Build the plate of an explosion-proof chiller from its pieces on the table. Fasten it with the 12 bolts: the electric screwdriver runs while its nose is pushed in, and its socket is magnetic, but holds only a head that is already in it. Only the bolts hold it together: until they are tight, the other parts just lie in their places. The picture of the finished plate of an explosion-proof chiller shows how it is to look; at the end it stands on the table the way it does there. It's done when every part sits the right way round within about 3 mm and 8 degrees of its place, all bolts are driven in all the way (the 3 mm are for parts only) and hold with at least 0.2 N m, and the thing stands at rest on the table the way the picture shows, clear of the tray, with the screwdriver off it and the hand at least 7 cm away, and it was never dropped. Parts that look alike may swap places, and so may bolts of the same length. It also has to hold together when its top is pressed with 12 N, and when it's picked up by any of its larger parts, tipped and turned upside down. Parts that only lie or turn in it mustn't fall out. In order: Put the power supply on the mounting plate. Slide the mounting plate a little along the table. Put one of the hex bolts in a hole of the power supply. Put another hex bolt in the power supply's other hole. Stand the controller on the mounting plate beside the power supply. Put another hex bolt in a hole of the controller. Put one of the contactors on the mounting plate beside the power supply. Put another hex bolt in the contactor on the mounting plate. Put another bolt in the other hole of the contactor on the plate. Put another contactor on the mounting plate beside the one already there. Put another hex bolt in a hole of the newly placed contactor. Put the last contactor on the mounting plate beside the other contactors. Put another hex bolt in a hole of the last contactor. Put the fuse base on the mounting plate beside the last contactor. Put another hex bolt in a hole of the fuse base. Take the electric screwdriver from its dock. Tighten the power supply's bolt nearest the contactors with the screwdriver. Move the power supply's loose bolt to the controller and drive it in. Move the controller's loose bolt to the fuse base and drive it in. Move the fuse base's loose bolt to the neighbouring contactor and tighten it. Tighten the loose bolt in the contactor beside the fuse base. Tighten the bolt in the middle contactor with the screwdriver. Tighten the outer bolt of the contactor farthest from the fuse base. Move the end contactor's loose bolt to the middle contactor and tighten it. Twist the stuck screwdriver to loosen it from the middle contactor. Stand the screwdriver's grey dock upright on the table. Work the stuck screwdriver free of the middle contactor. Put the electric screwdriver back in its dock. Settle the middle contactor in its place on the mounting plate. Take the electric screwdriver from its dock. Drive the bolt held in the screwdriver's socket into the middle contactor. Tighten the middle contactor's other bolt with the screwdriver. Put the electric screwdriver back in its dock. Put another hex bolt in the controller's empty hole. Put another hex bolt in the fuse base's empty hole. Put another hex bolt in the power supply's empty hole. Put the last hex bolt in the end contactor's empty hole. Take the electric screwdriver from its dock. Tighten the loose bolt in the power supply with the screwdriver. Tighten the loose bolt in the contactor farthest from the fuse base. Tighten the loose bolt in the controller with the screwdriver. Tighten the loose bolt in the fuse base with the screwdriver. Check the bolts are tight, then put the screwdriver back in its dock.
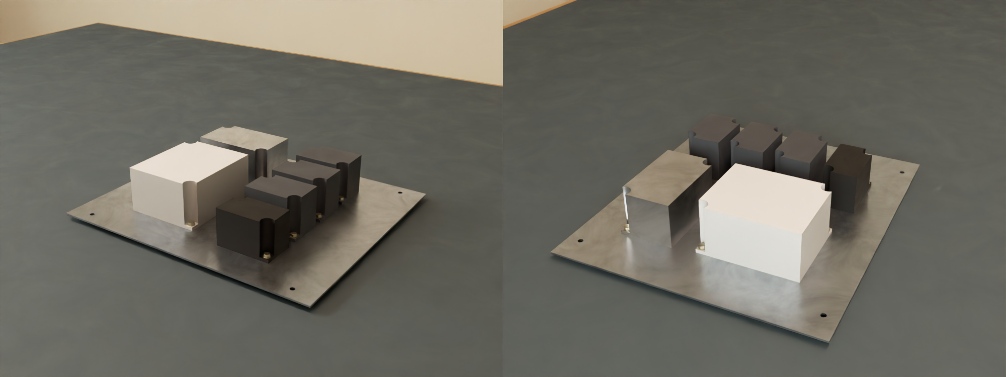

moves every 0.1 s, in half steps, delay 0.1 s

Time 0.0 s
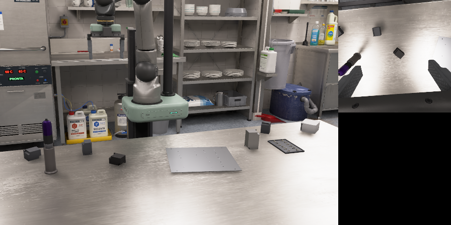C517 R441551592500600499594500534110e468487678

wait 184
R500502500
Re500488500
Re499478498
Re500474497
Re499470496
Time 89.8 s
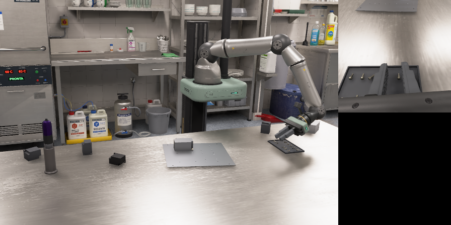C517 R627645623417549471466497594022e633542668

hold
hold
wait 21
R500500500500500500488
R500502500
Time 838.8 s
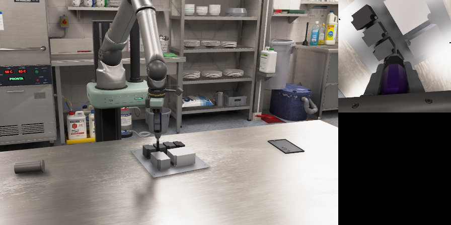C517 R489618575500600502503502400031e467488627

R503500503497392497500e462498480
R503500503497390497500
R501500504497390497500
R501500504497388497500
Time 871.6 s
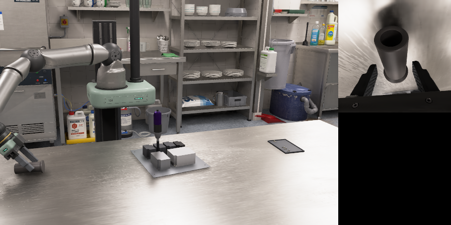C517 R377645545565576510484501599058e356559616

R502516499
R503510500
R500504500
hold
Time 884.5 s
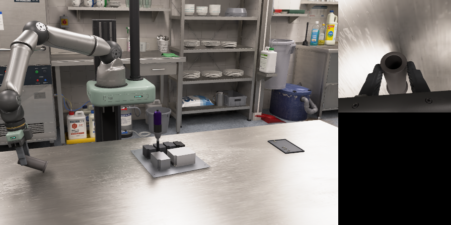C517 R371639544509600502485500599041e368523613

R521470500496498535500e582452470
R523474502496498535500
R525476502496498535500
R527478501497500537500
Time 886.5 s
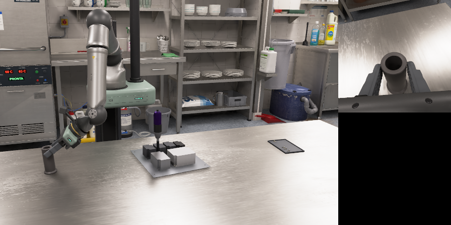C517 R390633547422562491486497599041e433517593

hold
hold
hold
hold
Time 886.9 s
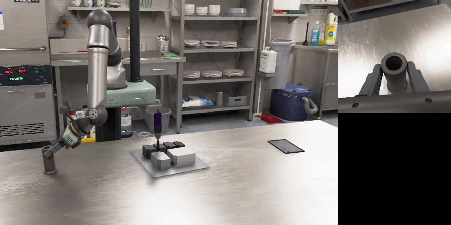C517 R390633547422562490486497599041e433517593

hold
hold
hold
hold
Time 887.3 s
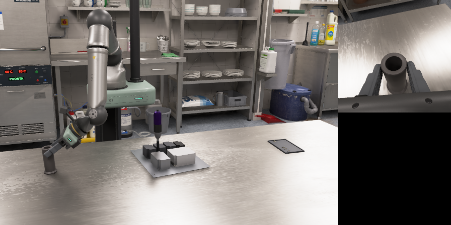C517 R390633547422562491486497599041e433517593

hold
hold
hold
hold
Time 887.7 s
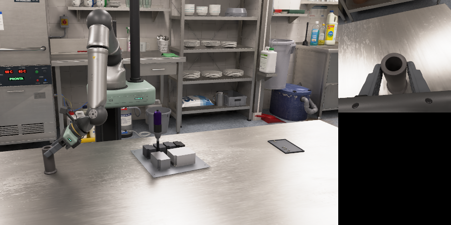C517 R390633547422562491486497599041e433517593

hold
hold
hold
hold
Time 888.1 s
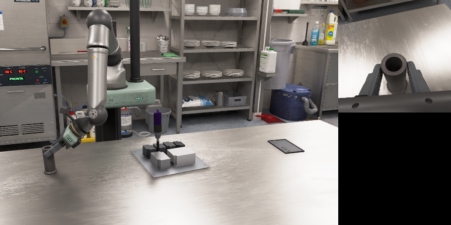C517 R390633547422562491486497599041e433517593

hold
hold
hold
hold
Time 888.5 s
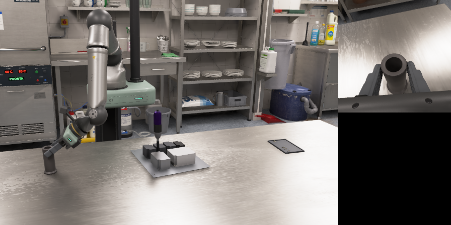C517 R390633547422562491486497599041e433517593

hold
hold
hold
hold
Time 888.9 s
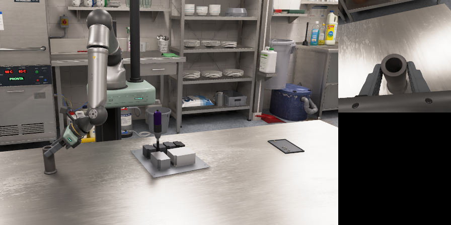C517 R390633547422562491486497599041e433517593

hold
hold
hold
hold
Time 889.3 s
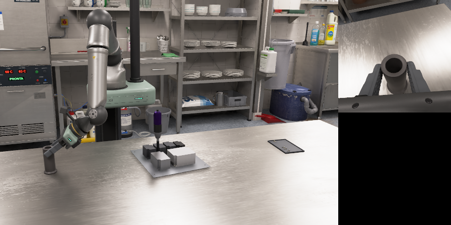C517 R390633547422562491486497599041e433517593

hold
hold
hold
hold
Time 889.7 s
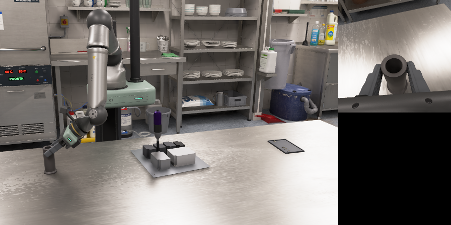C517 R390633547422562491486497599040e433517593

hold
hold
hold
hold
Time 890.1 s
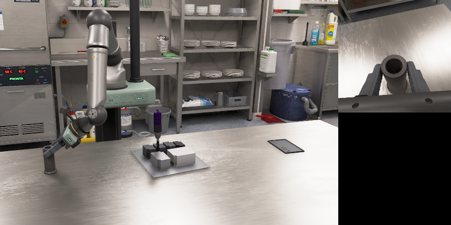C517 R389633547422562492487496599040e433517593

hold
hold
hold
R496502493
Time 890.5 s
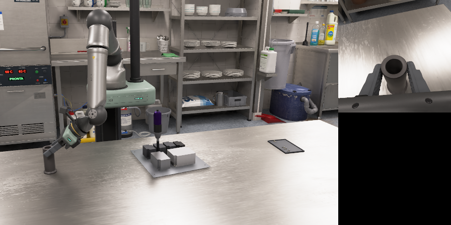C517 R389633547422562492487496599040e433517593

hold
hold
hold
hold
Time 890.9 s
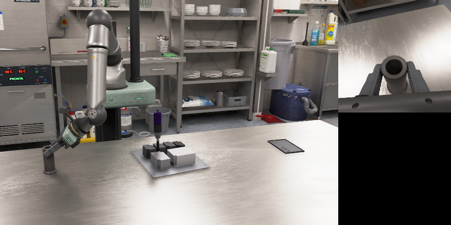C517 R389633548422562492487497599040e433517593

hold
R501502492
hold
R504502492
R506502492
hold
R509502492
hold
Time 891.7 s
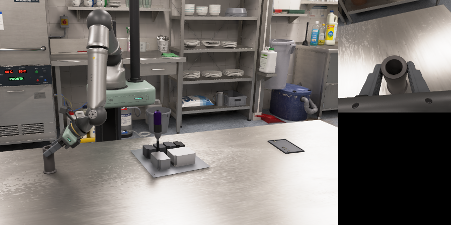C517 R389633548421561491487497599040e433517593

R509502492
R504516492499498498518
hold
R502510496500498497500
hold
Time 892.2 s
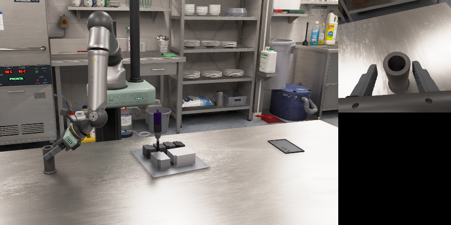C517 R389635546422561491486497599058e434519592

hold
hold
hold
hold
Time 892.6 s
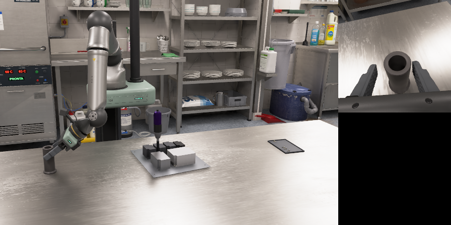C517 R390635547422562490486498599058e434519592

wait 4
R503494500
R507488502
R513476502
R518464503
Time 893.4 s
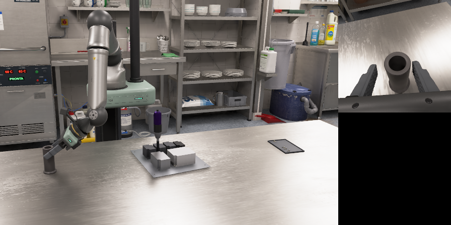C517 R390634547422562490486498599058e434517593

R524454503
R528450505
R527452504
R523458502
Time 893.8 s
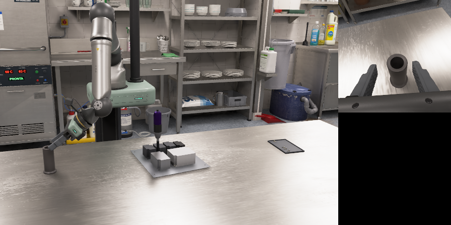C517 R395624548422562490485498599058e436510597

R517470501
R511480501
R506490500
hold
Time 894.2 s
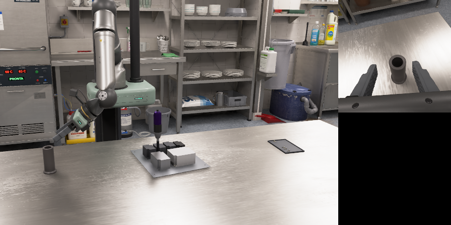C517 R399617548422562490485498599058e437504601

R500500500
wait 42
R501500502500502500482
R508502504500508500500
R516502507501516502500
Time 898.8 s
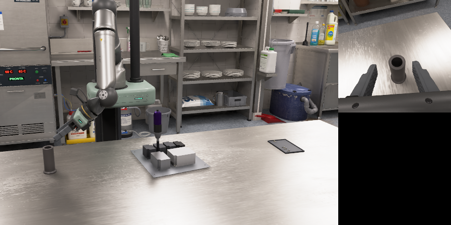C517 R400617548422562491487498599043e437504601

R529504515500532503500
R544506521500546503500
R558510525501556504500
R566512528501564504500
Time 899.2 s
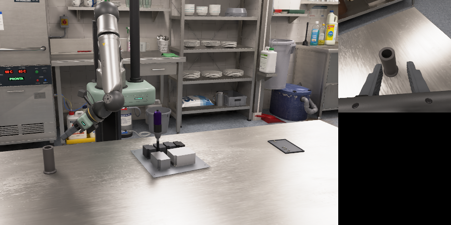C517 R408618552422561513515498599040e440510597

R567512530503566503500e504562471
R567510530503566503500
R567512530503566503500
R573514530503566503500
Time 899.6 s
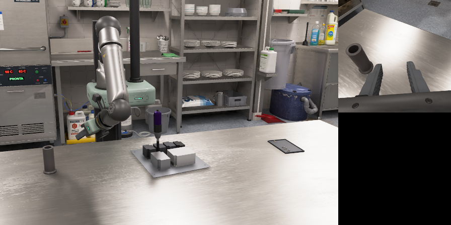C517 R426621558440558555566498575040e442526590

R571512529504566502500
R573510525504566502500
R575510523504568502500
R576510522504568502500
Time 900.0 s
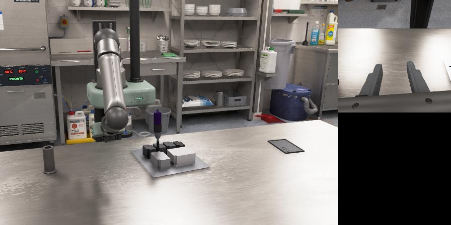C517 R441623562469556577592497539040e441535587

R575510521506568500500
R574512519504568499500
R572512517503568500500
R574510513503568500500
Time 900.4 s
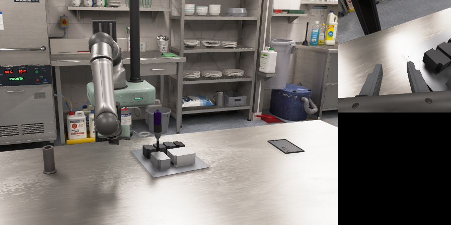C517 R457625565511553584599497489040e435538586

R573512512504568499500
R572512510503566497500e457468508
R566510510502562499500
R555510506502556499500
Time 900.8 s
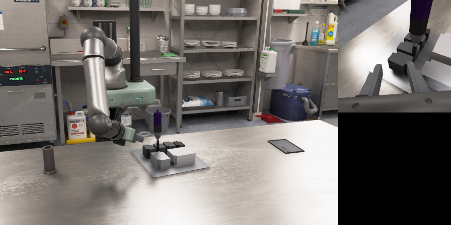C517 R473628567551550570582497442040e428533587

R541508502502542499500
R525506502500528500500
R513504502500514500500
hold
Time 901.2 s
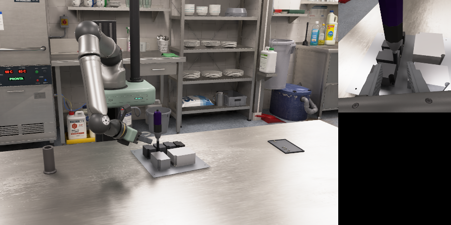C517 R481629568569549554563497422040e423528588

hold
hold
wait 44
R503500500500500500486
R504502502
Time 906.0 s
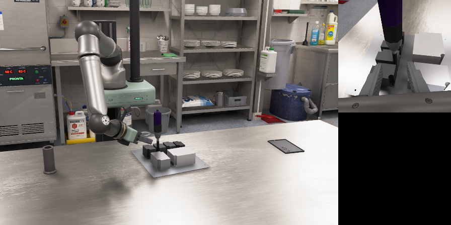C517 R481629568569549553562497422040e423528589

R508506506
R513510510
R519514513
R523516518
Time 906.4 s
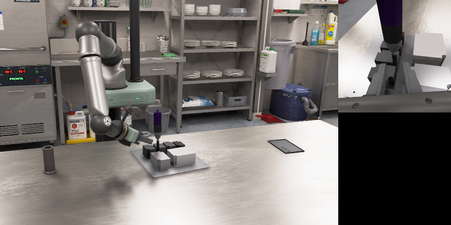C517 R483630569569549553562497422026e423528588

R524518519
R521516519
R519514516
R516512513
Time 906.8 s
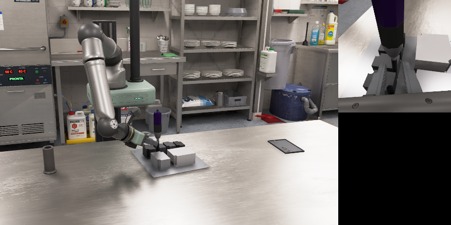C517 R488634573569549553562497422026e425530588

R513510510
R511508509
R509506508
R508506506
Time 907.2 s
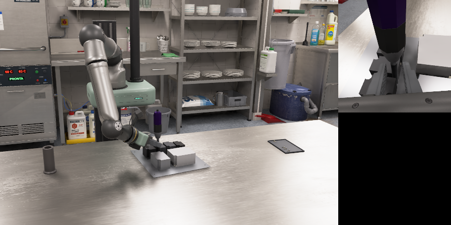C517 R491636576569549553562497422026e427531587

R507506505
R505504503
hold
hold
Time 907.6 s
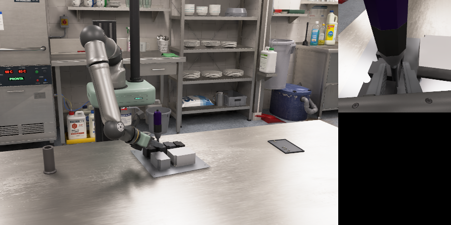C517 R493638577569549553562497422026e428532587

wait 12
R500500500500500500474
hold
hold
hold
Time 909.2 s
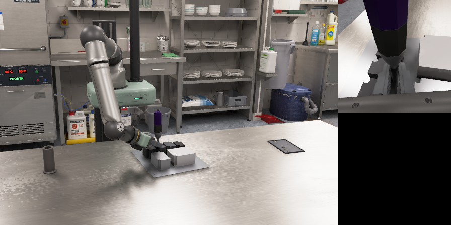C517 R493638577569549554562498422011e428532587

hold
hold
hold
hold
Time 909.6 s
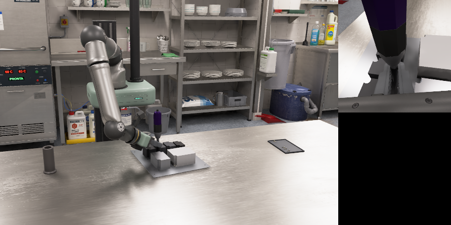C517 R493638577569549554562498422010e428532587

hold
hold
hold
R500500500497498500500
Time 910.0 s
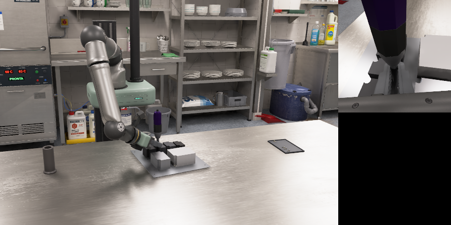C517 R493638577569549554562499422010e428532587

R500500500497494500500
R500500500497488497500
R500500500497486497500
R500500500497488497500
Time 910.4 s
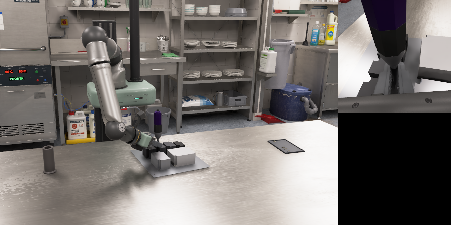C517 R493638577566549557566498425010e429533587

R498500501496488498500
hold
R500500500499496498500
hold
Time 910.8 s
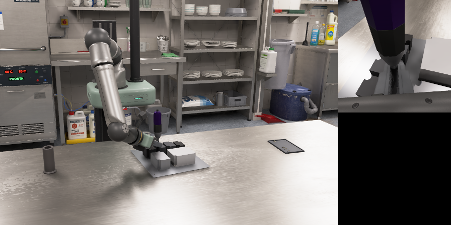C517 R493638577561549562572499430010e432534586

hold
hold
hold
hold
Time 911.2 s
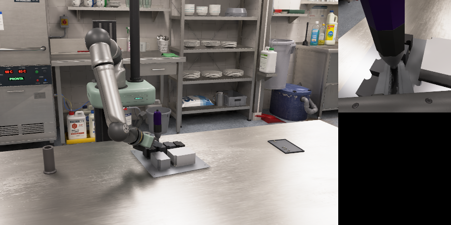C517 R493638577561549563572498431010e432534586

hold
hold
hold
hold
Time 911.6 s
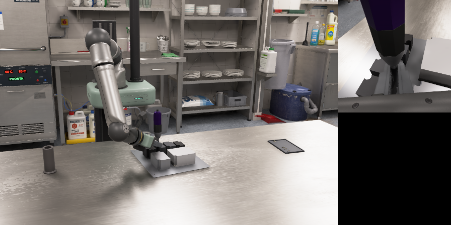C517 R493638577561549563572498431010e432534586

hold
hold
hold
hold
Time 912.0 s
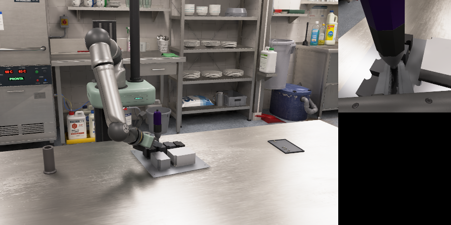C517 R493638577561549563572498431010e432534586

hold
hold
hold
hold
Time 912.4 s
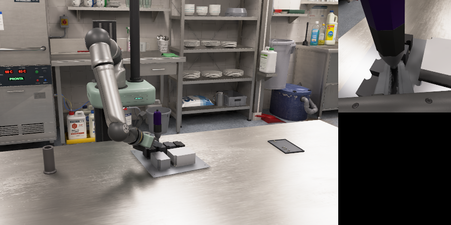C517 R493638577561549563572498431010e432534586

hold
hold
hold
hold
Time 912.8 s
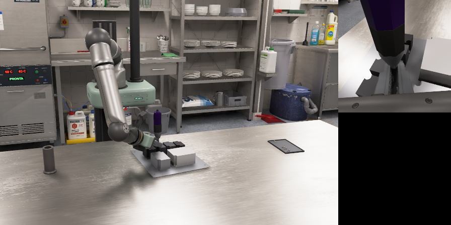C517 R493638577561549563573498431010e432534586

hold
hold
hold
hold
